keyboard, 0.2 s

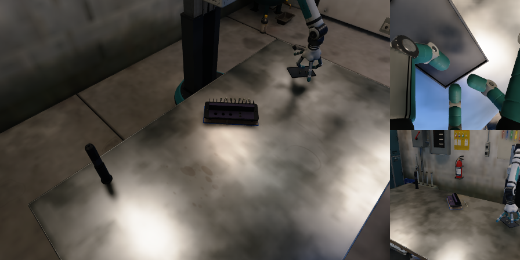R 663 939 1284, 13 98 13, 98 -15 10, 34, tips 0 -25 133, 113 -37 129, 15 20 132, -15 21 133, -113 -36 129. Base. Camera 973, -1 76 65, 100 1 0

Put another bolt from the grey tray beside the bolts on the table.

> a2 f2 i1 e17 j4
